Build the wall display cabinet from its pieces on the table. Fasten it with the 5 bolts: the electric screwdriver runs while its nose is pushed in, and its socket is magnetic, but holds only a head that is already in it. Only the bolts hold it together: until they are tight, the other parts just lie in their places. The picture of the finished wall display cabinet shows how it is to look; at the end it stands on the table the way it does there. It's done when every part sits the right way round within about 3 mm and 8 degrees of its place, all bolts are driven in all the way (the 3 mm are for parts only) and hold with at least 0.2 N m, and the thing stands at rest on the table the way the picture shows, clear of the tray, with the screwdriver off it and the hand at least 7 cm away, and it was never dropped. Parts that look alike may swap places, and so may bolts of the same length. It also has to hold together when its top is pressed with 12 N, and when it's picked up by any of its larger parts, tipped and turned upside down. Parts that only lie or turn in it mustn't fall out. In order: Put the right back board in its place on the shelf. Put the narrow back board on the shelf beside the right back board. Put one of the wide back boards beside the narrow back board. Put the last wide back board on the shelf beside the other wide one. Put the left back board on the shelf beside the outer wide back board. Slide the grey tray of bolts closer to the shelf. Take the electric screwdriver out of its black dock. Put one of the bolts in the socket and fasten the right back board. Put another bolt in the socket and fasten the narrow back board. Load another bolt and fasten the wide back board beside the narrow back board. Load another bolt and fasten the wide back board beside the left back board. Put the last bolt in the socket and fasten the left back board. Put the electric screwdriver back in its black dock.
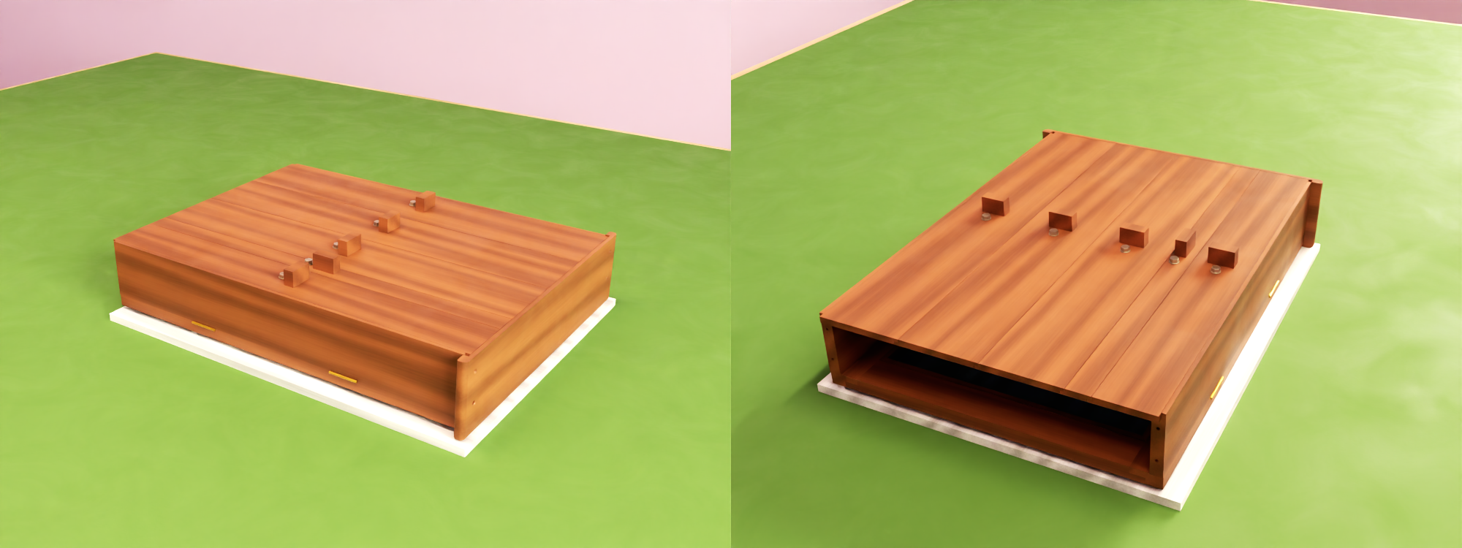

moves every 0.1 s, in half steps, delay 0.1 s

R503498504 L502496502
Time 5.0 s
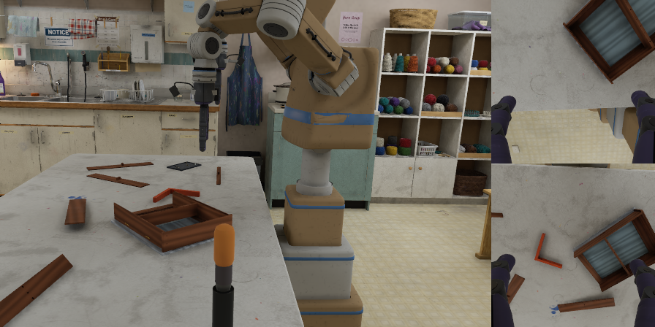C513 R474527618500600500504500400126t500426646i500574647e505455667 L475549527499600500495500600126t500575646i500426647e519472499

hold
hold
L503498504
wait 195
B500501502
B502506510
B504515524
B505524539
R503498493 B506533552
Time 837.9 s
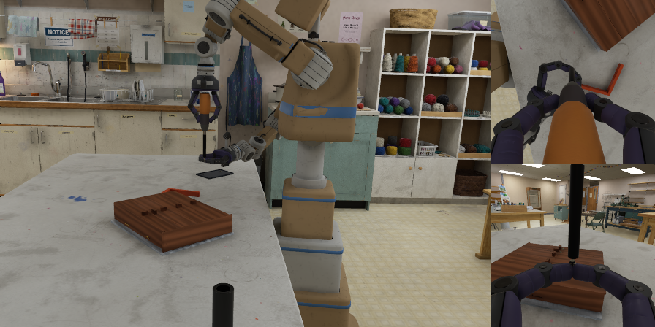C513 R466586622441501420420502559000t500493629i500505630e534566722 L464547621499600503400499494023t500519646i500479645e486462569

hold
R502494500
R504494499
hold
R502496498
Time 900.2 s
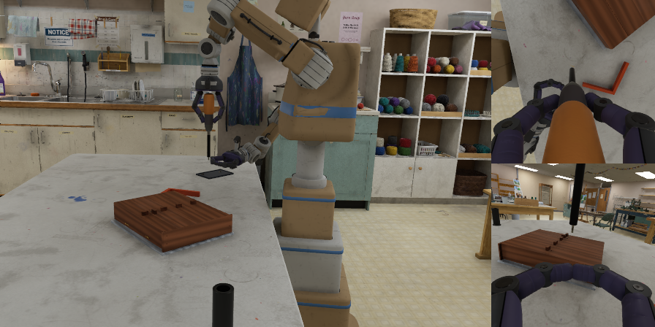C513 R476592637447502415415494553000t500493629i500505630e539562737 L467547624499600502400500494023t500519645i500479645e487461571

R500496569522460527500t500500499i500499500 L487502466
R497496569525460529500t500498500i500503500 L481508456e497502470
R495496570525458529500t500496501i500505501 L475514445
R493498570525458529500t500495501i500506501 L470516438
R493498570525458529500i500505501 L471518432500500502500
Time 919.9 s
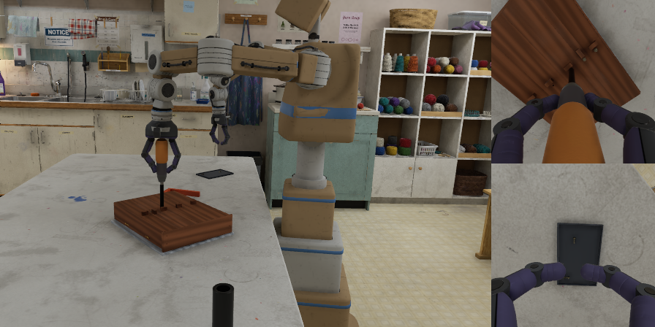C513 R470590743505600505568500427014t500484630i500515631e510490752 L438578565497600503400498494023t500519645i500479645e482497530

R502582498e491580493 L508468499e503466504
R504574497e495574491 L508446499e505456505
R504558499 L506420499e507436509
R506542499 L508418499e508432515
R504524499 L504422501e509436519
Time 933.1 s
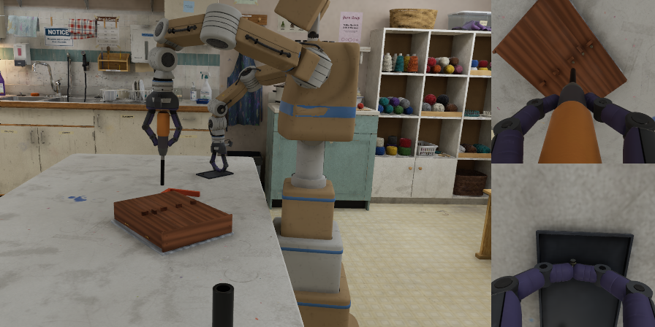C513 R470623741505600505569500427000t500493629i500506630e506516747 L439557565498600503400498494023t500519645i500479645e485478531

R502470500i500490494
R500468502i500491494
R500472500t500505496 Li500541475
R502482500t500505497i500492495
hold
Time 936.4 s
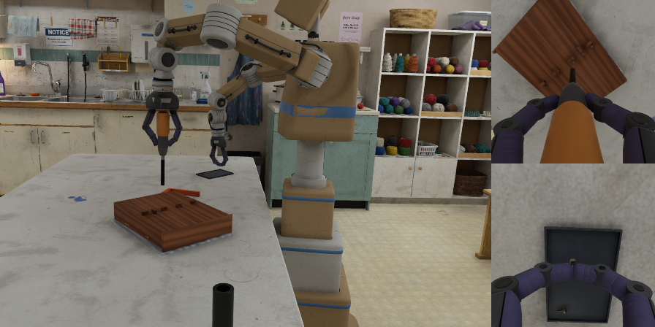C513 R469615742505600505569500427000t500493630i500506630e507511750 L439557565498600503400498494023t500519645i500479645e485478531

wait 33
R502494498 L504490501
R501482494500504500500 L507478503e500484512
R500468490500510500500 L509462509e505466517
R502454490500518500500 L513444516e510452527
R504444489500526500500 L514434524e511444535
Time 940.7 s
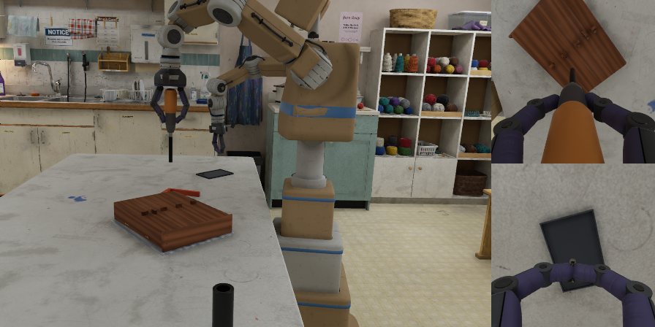C513 R469600738505600503544501410000t500493630i500506630e510502753 L443541574499600503400499494023t500519645i500479645e490462540

R500452476500540500500 L536492573500500498500e495486545
R501462467500538500500e488476486 L534498576
R500474462500538498500 L532498578e490498550
R499484452500538498500e481490479 L534496574
R504494445500538500500e480490475 L537498569
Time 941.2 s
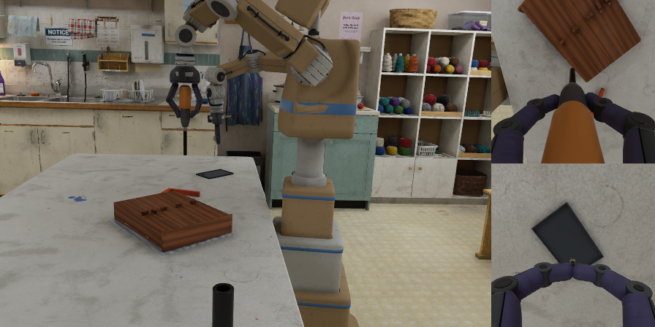C513 R467587731506600501506501400000t500493630i500506630e508497752 L452540596499600502400499494023t500519645i500479645e488458551

R501490443500538500500 L535490569
R501494441498540500500 L535496571
R499496441498540500500 L530504564500500498500
R497494442500538500500e479498469 L524506553
R501494443500538500500e478488465 L520512537e497512533
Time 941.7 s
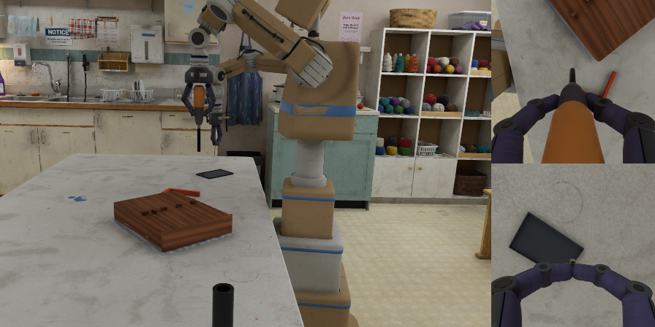C513 R467586718506600498471500404000t500493630i500506630e504497746 L461540615500600501400500494023t500519645i500479645e487458564

R503492443500538500500 L513516520
R499492439498538500500 L510518513
R499500439498538498500 L507524505
R497498440497538496500
R499496439495536495500 L502500498i500541476
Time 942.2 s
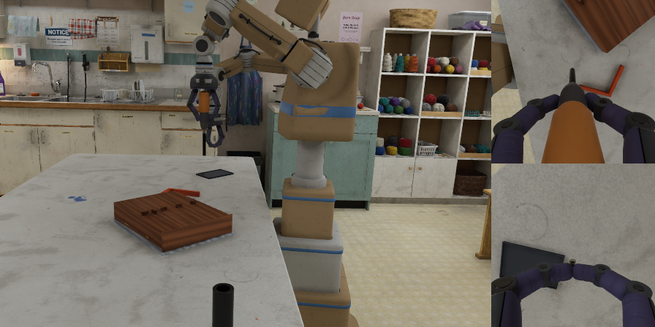C513 R466586703506600496440500420000t500493630i500506630e499496739 L464546621501600501400501494023t500519645i500480645e486462570

R498496438491534491500
R498496436486532490500
R497496440480526487500
R497496444475522484500
R499494443473518482500e493518483
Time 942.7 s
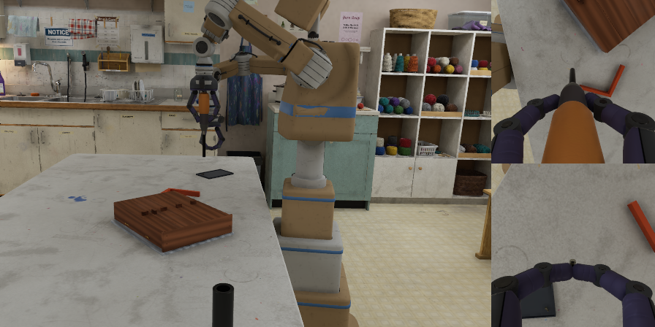C513 R466586687512598484419500441000t500493630i500506630e495501732 L464547621501600501400501494023t500519645i500480645e486462570

R501494443471516482500
R500494445469514483500
R498494448467514483500
R498496448467514483500
R498498446467514485500
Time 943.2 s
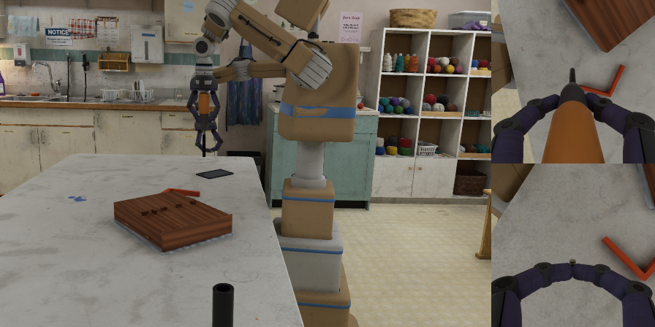C513 R465586673523587457411501454000t500493630i500506630e494507729 L464547621500600501400501494023t500519645i500480645e486462569

R498500448465516485500
R500500447466516487500
R500500447466514489500
R500498445466514489500
R501496443466516489500
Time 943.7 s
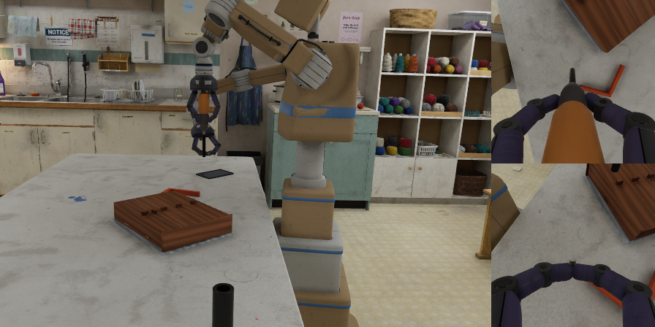C513 R464587658526566430406501466000t500493630i500506630e495519726 L464547621500600501400501494023t500519645i500480645e486462569

R501498443464516489500
R498498446464516491500t500504498
R495498444464514491500
R499498443465514493500
R501500443465516493500
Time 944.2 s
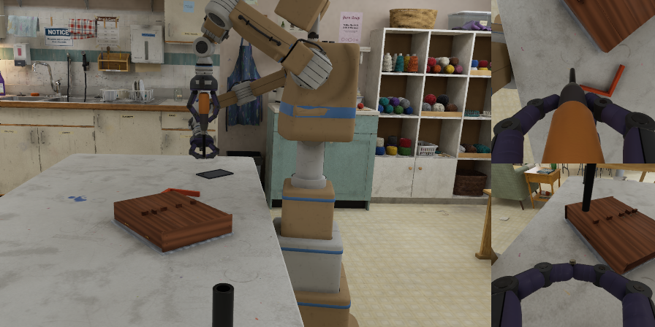C513 R463587643521538410402502478000t500493630i500506630e499532722 L464547621501600501400501494023t500519645i500480645e486462569

R506500444465516495500
R508500444465516495500
R506500446471514496500t500503498i500494496
R507500450477510497500t500502499i500495497
R506498461486506500500
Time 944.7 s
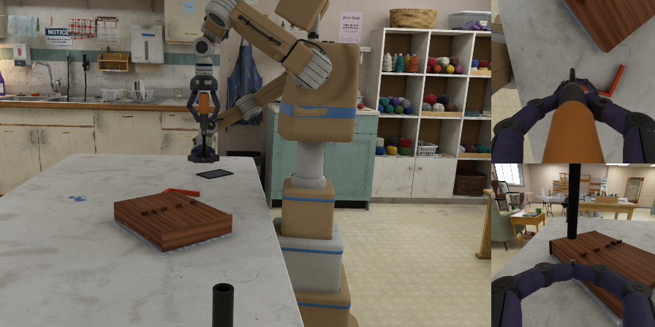C513 R463588629511510401401502489000t500493629i500506630e504545712 L464547621501600501400501494023t500519645i500480645e486462569

R506498473494504501500
R506498485498502500500
R507498491498502500500
R505498495
hold
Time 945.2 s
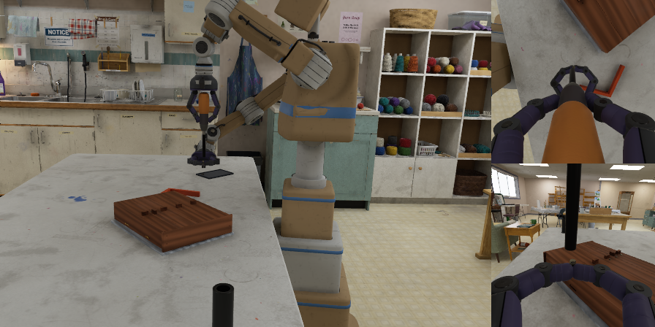C513 R464588621507501400400502493000t500493630i500506630e506548706 L464547621501600501400501494023t500519645i500480645e486462570

R502496500
R502496500
hold
hold
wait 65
R504494501
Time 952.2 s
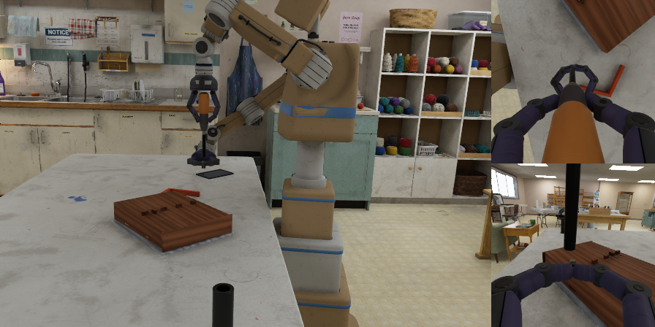C513 R464589621506501400400502494000t500493630i500506630e506548705 L464547621501600501400501494023t500519645i500480645e486462569

R507492503
R507490505
R507486505
R507486503
R507488503
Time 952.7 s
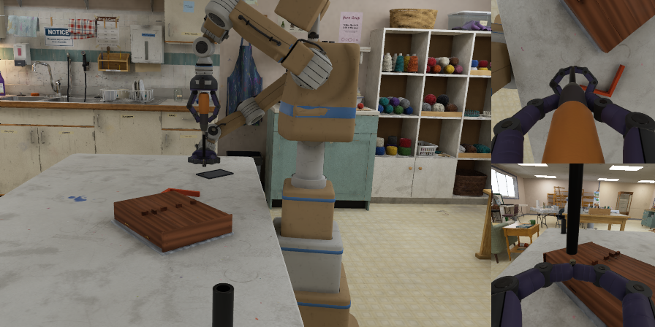C513 R464587622506501400400502494000t500493630i500506630e506548708 L464547621501600501400501494023t500519645i500480645e486462569

R506488501
R504488499
R502490500
R502492500
hold
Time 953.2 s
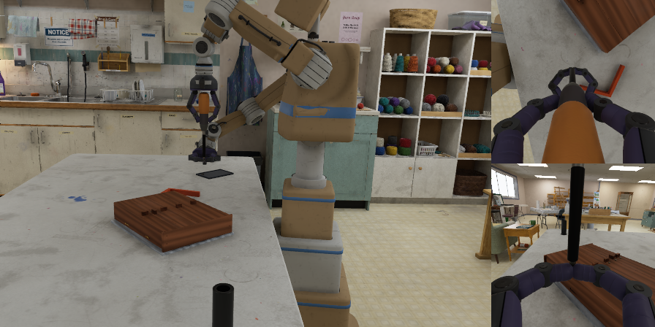C513 R464585622506501400400502494000t500493630i500506630e507549710 L464547621501600501400501494023t500519645i500480645e486462569

R504492499
R504492499
R504492499
hold
hold
hold
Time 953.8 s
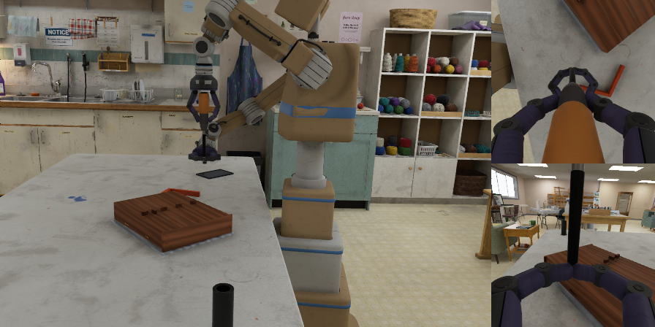C513 R465584622506501400400502494000t500493630i500506630e507549711 L464546621501600501400501494023t500519645i500480645e486462569

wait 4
Ri500494496
Rt500503498
Ri500493495
Rt500504498i500492495
L502496500
L502496502500516500500
L500496502500546500500
L500496502500570500500
L502496502500578500500
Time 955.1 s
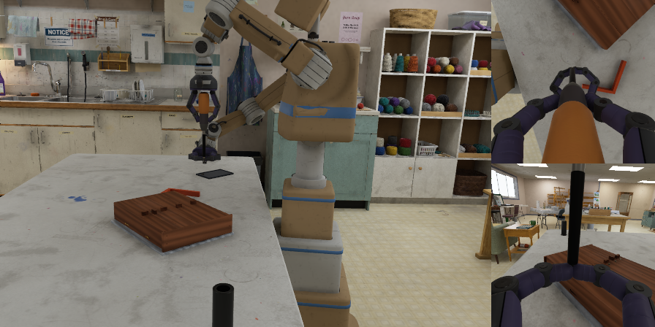C513 R465584622506500400400502494000t500493630i500506630e507549711 L464546621501600501400501509023t500519645i500480645e486462570

L502496502502582500500
L502496502500582500500e510484513
L504496501500582500500
L506496501500582502500
L504496501500580500500
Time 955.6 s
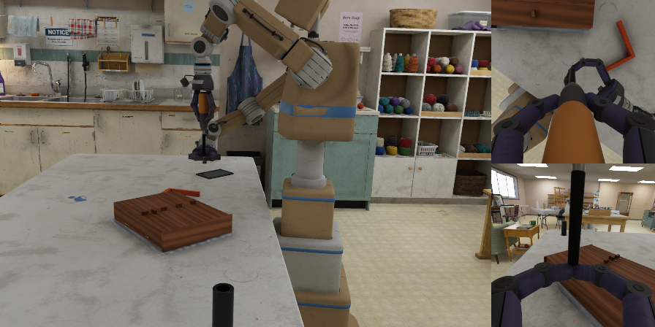C513 R465584622506500400400502494000t500493630i500506630e507548710 L464546622502600501427501569023t500519645i500480645e489458573

L502496502500582500500
L500496500502580500500
L502494500502580500500
L506494501500580502500
L506496501500582502500
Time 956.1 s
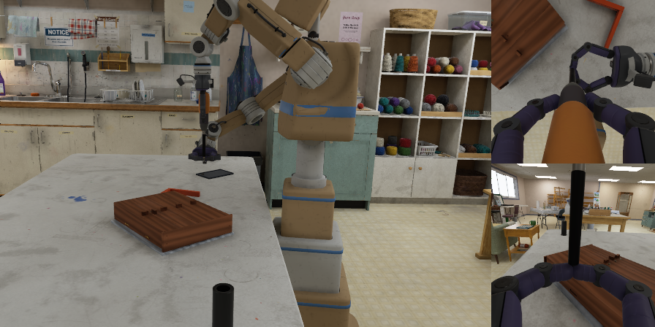C513 R465584622506500400400502494000t500493630i500506630e507548710 L465546622502600500501500600023t500519645i500480645e492455576

L502496502500550500500
L502496500500486500500e501502506
L500496498500436500500
L500496498500416500500
L500496500500430500500
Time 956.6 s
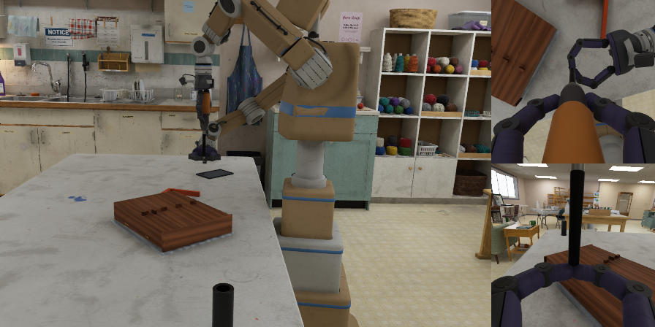C513 R465584622506500400400502494000t500493630i500506630e507548710 L465546622502600499516501599023t500519645i500480645e493454577

Ri500492494 L502498500500464500500
hold
L506498497
L504496497500500500500
hold
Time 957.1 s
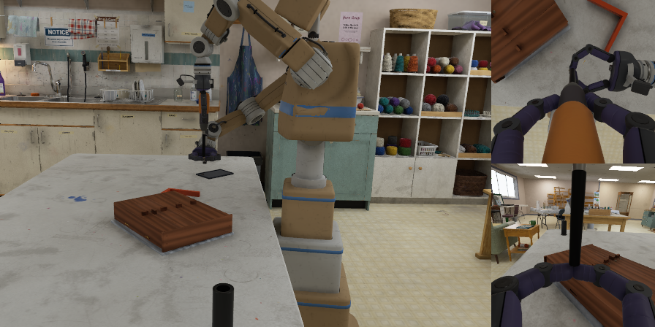C513 R465584622506501400400502494000t500493630i500506630e507548710 L465547623502600500484501599023t500519645i500480645e491456575

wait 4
Rt500503498i500493495
Ri500494496
R502494502t500502499i500495496
hold
Ri500496497
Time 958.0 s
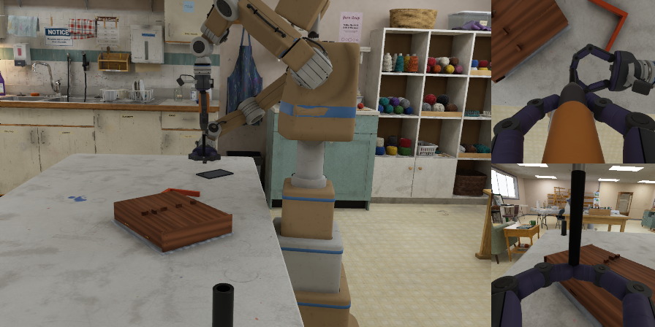C513 R464584622506501400400502494000t500493630i500506630e507548710 L465546622502600500484500599023t500519645i500480645e491456575

R504496499t500501500
R504498499
R504504499
R504508499
R504510499i500497497
R504510499
R502512500
